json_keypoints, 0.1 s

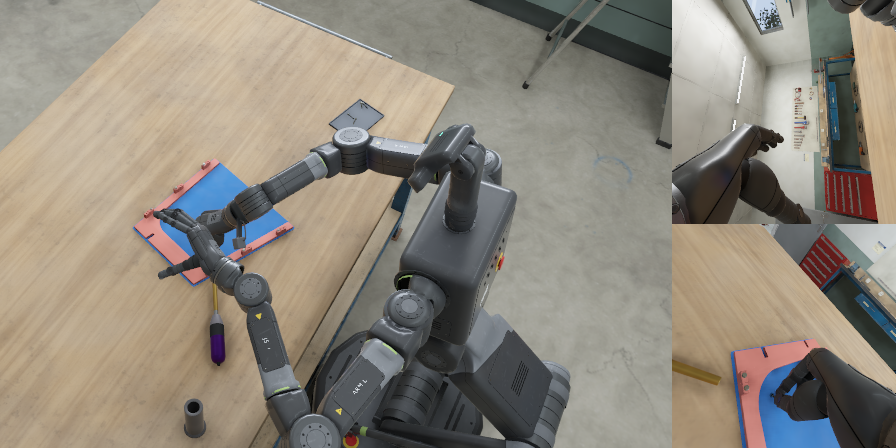R 585 127 22, -1 1 -100, 93 38 -1, 0, tips 15 42 124, 17 52 126, 7 44 67, -10 40 59, -21 40 53. L 558 335 327, 88 33 -33, -46 75 -48, 96, tips 15 12 123, 21 -106 124, 4 -107 125, -13 -107 121, -27 -101 104. Base. Camera 1 1030 1631, 17 -57 -80, -89 -44 12
{"right": {"points": [586.3, 126.2, 142.3, 576.1, 123.1, 22.4, 594.6, 130.6, 22.3], "thumb": [14.7, 42.0, 124.2], "index": [16.6, 51.7, 125.6], "middle": [6.5, 44.0, 66.6], "ring": [-9.6, 40.0, 58.7], "little": [-20.8, 40.0, 53.3]}, "left": {"points": [452.2, 295.0, 366.5, 531.6, 378.1, 299.0, 584.8, 291.3, 354.4], "thumb": [15.2, 12.4, 123.0], "index": [21.3, -105.7, 124.2], "middle": [3.8, -106.7, 125.4], "ring": [-12.6, -106.7, 121.5], "little": [-27.3, -101.4, 103.8]}, "base": [0.0, 0.0, 0.000]}

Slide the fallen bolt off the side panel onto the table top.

{"right": {"points": [586.7, 126.8, 139.2, 576.5, 123.7, 19.3, 595.0, 131.2, 19.2], "thumb": [16.1, 53.4, 120.2], "index": [18.7, 39.3, 120.9], "middle": [6.5, 44.0, 63.6], "ring": [-9.6, 41.0, 56.6], "little": [-20.8, 41.0, 51.3]}, "left": {"points": [452.2, 295.0, 366.4, 531.6, 378.1, 298.9, 584.9, 291.3, 354.4], "thumb": [15.4, 11.7, 122.7], "index": [21.4, -105.7, 124.4], "middle": [4.4, -106.8, 125.2], "ring": [-12.7, -106.4, 121.3], "little": [-28.6, -104.8, 102.4]}, "base": [-0.2, 0.1, 0.000]}
